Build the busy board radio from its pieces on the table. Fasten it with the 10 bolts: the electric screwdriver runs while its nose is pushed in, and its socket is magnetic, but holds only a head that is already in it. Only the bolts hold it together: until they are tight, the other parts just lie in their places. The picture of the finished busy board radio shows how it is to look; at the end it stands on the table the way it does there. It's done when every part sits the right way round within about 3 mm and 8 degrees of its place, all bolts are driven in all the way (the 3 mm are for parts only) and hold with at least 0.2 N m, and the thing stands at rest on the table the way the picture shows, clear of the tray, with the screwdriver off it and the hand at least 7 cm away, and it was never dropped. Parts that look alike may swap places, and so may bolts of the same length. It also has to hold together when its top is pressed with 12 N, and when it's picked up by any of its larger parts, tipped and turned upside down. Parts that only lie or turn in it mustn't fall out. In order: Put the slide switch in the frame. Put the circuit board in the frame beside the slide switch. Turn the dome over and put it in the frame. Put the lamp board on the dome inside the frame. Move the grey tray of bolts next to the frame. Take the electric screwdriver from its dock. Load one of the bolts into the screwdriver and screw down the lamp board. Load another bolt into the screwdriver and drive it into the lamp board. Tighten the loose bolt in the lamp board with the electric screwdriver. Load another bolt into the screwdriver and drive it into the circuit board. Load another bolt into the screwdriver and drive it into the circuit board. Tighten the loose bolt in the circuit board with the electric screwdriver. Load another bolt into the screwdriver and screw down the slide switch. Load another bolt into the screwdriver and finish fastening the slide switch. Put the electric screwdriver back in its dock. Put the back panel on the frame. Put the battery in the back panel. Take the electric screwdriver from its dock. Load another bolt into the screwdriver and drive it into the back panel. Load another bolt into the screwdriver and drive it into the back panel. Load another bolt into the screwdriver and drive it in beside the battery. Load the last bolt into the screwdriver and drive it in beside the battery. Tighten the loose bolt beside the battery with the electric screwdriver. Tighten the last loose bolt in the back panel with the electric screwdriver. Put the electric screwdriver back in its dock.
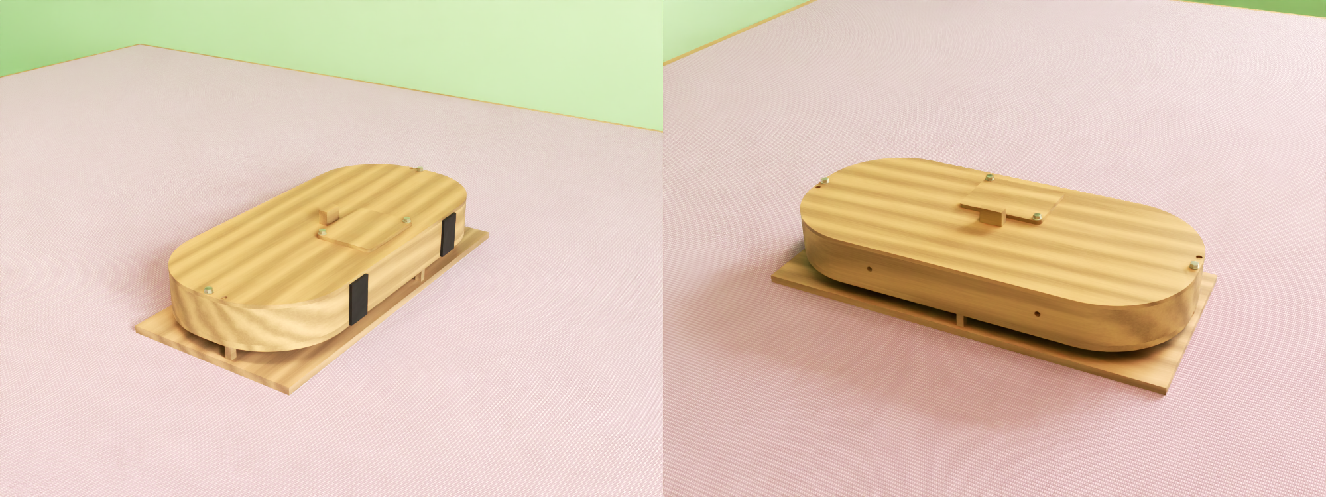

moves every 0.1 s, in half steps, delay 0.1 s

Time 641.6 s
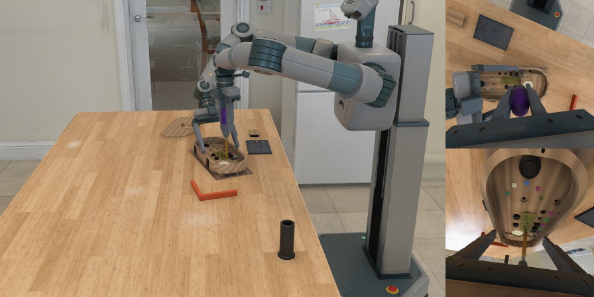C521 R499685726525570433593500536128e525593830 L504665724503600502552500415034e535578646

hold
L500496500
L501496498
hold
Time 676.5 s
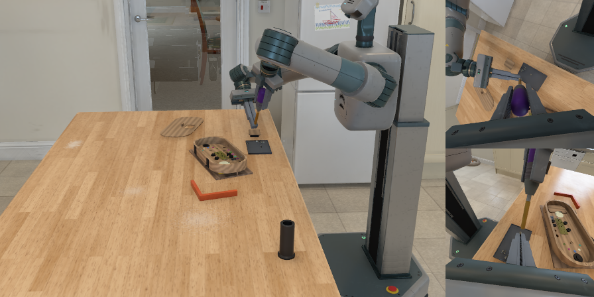C521 R534678772521567428404500472002e571650886 L538649755489586550558546433034e541571639

L505502507
L506504510
L506504510
L505506507
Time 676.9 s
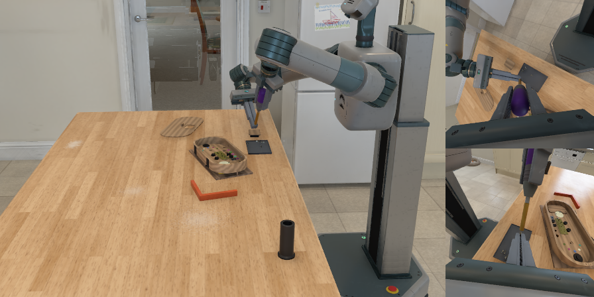C521 R534678772521567428404500472002e571650886 L539650756489586550559546434034e540571641

L502506504
L501506503
R501496498 L501506503
R501496498 L501506503
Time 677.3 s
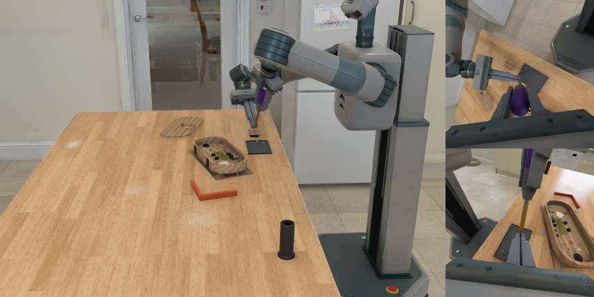C521 R534678772521567429404500472002e571650886 L539651758489586550559546434034e539571642

L501508503
L501508503
L501508503
hold
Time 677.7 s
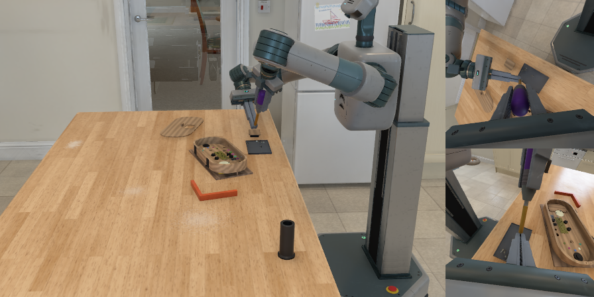C521 R534679772521567429404500472002e571650886 L538652758489586550559546434034e539572643

L502504504
hold
L502500501
L504496498502502501500
